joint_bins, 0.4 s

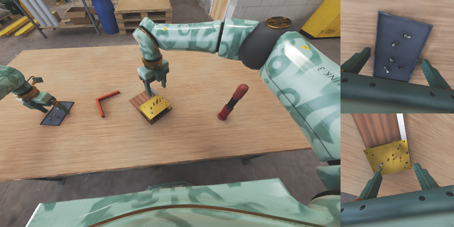R joints 106 3 -100 70 -113 100 -1, 544 21 138, -1 -1 -100, 61 -80 0, 70. L joints 74 54 -65 47 107 -97 11, 552 555 21, -1 0 -100, -15 -99 0, 110. Torso joints 247. Base. Camera 175 -6 508, 54 -5 -84, -9 -100 0

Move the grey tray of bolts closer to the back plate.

128 128 128 128 128 128 128 162 127 126 128 124 127 131 125 255 128 128 128 128
